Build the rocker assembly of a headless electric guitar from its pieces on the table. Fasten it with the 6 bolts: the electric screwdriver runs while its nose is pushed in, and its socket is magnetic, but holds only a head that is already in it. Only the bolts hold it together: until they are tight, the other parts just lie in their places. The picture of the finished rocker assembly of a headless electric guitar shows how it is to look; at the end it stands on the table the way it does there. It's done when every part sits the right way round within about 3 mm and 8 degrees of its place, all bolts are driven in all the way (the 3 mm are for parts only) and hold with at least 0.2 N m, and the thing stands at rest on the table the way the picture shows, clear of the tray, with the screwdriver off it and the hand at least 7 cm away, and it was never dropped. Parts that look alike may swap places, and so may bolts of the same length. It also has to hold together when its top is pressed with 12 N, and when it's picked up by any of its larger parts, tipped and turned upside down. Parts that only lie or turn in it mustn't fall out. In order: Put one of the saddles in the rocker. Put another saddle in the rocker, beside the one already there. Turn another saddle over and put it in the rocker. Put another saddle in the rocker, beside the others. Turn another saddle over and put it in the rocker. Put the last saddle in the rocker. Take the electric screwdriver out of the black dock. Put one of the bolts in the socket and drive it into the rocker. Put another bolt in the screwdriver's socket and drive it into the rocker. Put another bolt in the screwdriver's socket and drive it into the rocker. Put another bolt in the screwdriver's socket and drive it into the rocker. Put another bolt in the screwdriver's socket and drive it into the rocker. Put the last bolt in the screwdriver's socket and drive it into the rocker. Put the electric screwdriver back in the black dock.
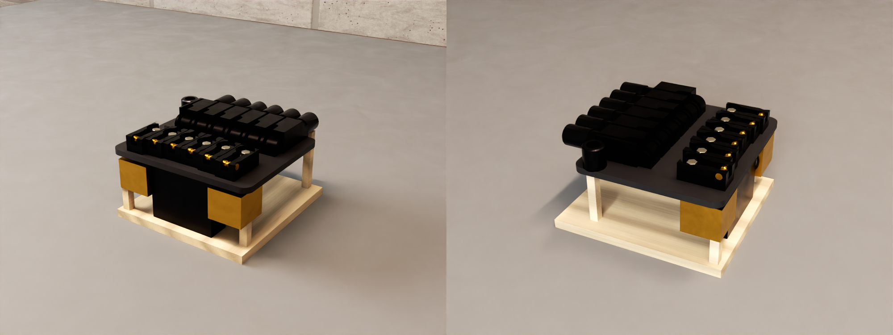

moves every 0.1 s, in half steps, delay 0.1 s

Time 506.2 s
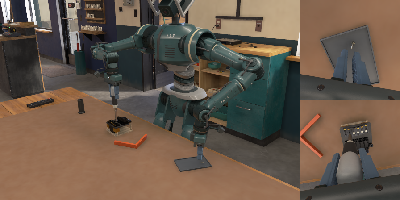C519 R449629628500600500435500576035e421576697 L554675544499600501469501405011e611578565

L500512497
L500506497
hold
hold
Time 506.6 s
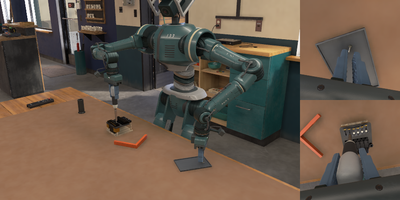C519 R449629628500600500435500576035e421576697 L554677543499600501468500405011e611579566

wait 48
R500500500
R499502501
R499506501
R500508500
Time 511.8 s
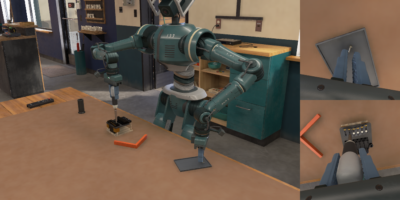C519 R449629628500600500435500576035e421576697 L554677543499600501468500405011e611579566

R500508500
R500508500
R500498500
hold
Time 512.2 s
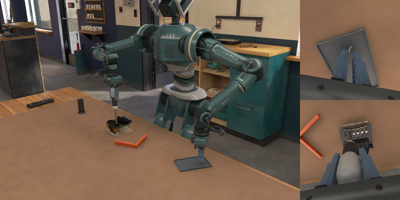C519 R449630628500600500435500576035e421577698 L554677543499600501468500405011e611579566

hold
hold
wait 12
R501496499
hold
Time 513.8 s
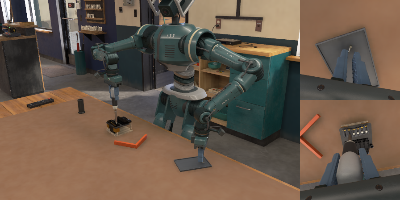C519 R449630628500600500435500576035e421577698 L554677543499600501468500405011e611579566

R501498499
R500502500
R500506500
R500508500
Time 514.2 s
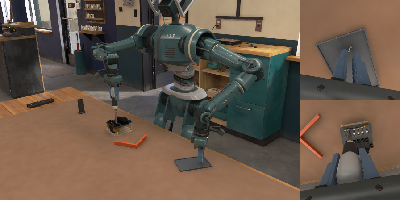C519 R449630627500600500435500576035e421577697 L554677543499600501468500405011e611579566

R501508501
R501506501
R501504501
hold
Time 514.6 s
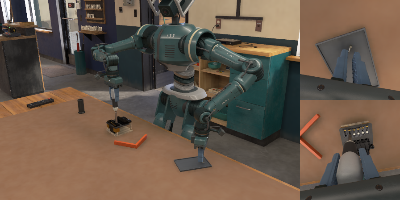C519 R449632628500600500435500576035e421578697 L554677543499600501468500405011e611579566

R500498500
hold
hold
hold
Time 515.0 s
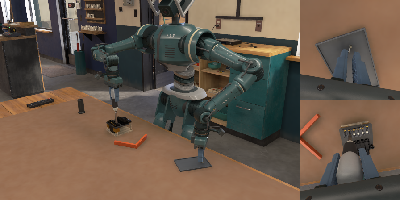C519 R449632628500600500435500576035e421578697 L554677543499600501468500405011e611579566

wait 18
R500502500
R500506500
R500510500
R500512500
hold
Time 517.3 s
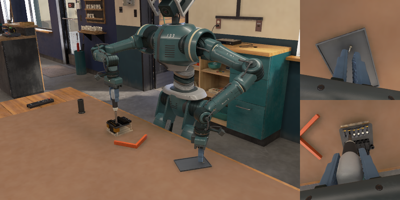C519 R449633628500600500435500576035e421578697 L554677543499600501468500405011e611579566

hold
hold
hold
hold
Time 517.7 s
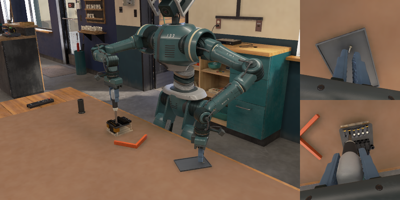C519 R449633627500600500435500576035e421579697 L554677543499600501468500405011e611579566

hold
hold
Re507530505
R501508501
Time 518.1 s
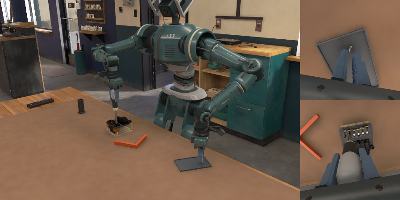C519 R449633627500600500435500576035e421579697 L554677543499600501468500405011e611579566

L499504501
R500508500 L499506501
L499508499
R500510500 L500510497
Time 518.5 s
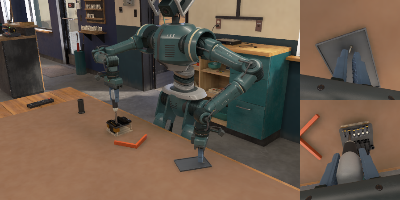C519 R449633627500600500435500576035e422582698 L554678543499600501468500405011e611580566

L499510499
L499510499
L499510499
L500510500
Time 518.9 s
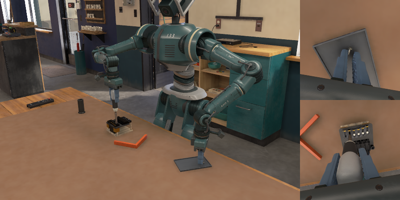C519 R449633627500600500435500576035e422582697 L554680543499600501468500405011e610582566

L500508500
R500510500 L500500500
R500510500
hold
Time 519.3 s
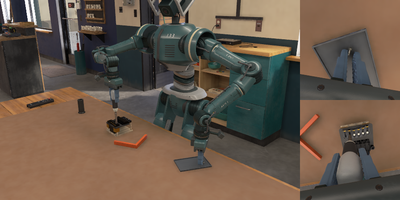C519 R449634627500600500435500576035e422582697 L554680543499600501468500405011e610582566

hold
hold
hold
hold
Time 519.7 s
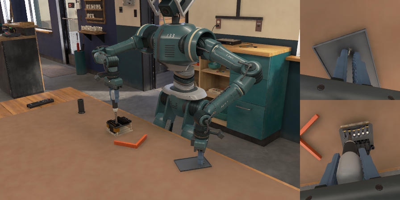C519 R449634627500600500435500576035e422582697 L554680543499600501468500405011e610582566

L500500500500500500489
R501510501
hold
hold
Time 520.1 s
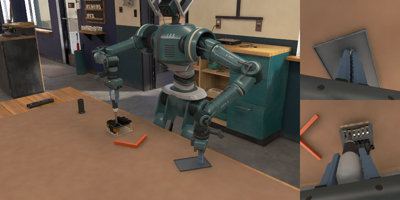C519 R449634628500600500435500576035e422582698 L554680543499600501468500405002e610582566

hold
hold
R500510500
hold
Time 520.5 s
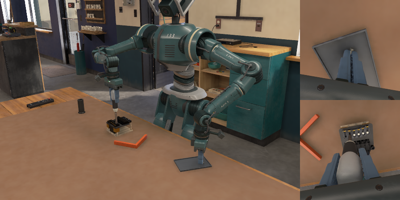C519 R449634628500600500435500576035e422582698 L554680543499600501468500405002e610582566

hold
hold
hold
R500510500
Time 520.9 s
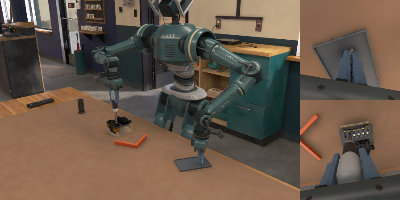C519 R449634627500600500435500576035e422583698 L554680543499600501468500405002e610582566

hold
hold
hold
hold
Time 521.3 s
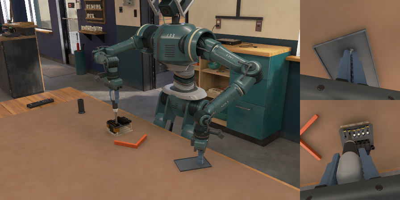C519 R449634627500600501435500576035e422583697 L554680543499600501468500405002e610582566

R500510500
hold
hold
hold
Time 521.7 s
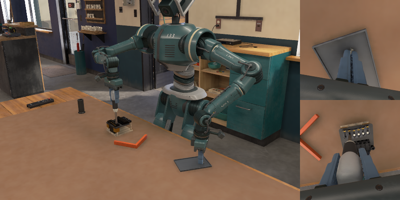C519 R449634627500600501435500576035e422583697 L554680543499600501468500405002e610582566

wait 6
Re512542505
hold
hold
hold
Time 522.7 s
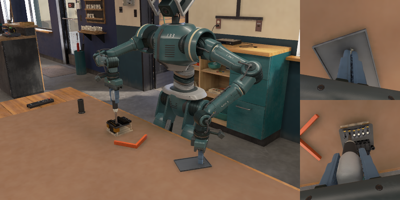C519 R449634627500600501435499576035e424587698 L554680543499600501468500405002e610582566

hold
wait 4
L500496500
R501508501 L499490501
R500504503 L496482504503496500500
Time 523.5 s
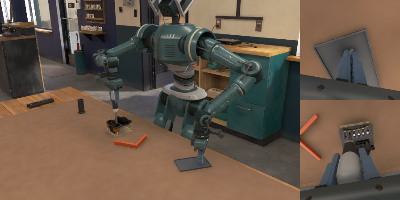C519 R449634627500600501435500576035e424587698 L554680543499600501468500405002e610582566

R499502501 L490474509506492500500
R500496500 L481474517510486502500
R500492500 L470482524514478504500
R500488500 L463490531518472502500
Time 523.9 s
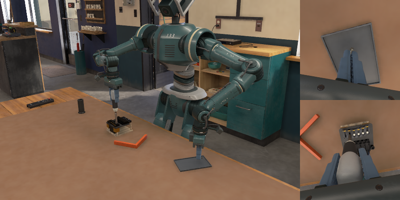C519 R449633628500600500435500576035e424587698 L551675546497600506475505403002e611579566

R501478501 L460492536520470501500
R503476500 L458492538523470501500
R504480499 L457492536523468501500
R503480497 L456492535523468498500
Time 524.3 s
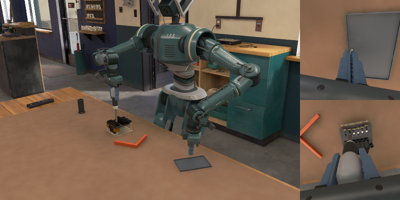C519 R449630628500600500435500576035e423586697 L543673553494598520497520402002e608585566

R504480496 L457490536523470498500
R507482496 L456488537523470495500
R512484495 L456490537523470495500
R513486494e499488487 L456492535524470494500
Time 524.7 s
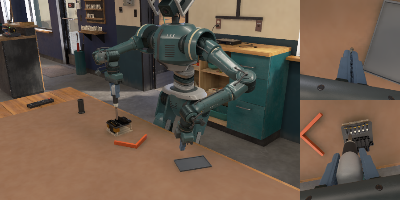C519 R451626627500600500435500576035e423584696 L533670561490594534519535408002e604591566

R516486491 L457492533524470494500
R518484490e499478484 L457490536523472493500
R518484490 L456488537523472490500
R516484491e501480486 L458490538525472488500
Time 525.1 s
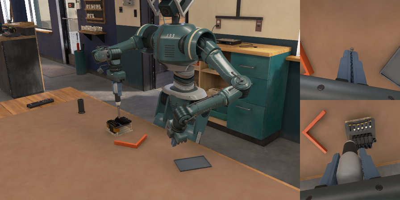C519 R454623625500600500435500576035e423582693 L524668569486587547540548422002e599598567

R516486491 L460490536526472490500
R516482488 L460488533525474488500
R518482490e501480483 L457486533526474487500
R518484490 L456486535525476486500
